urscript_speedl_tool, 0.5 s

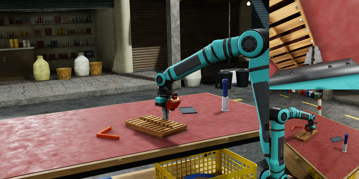R 153 486 1679, -1 100 0, 84 1 54, 6. Base. Camera 532, -1 19 98, 100 5 0

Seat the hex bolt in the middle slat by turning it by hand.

speedl(in_tool([0.000, 0.000, 0.000, 0.00, 0.00, 0.00]), a=5)
rq_move(247)
set_base([0.000, 0.000, 0.000])
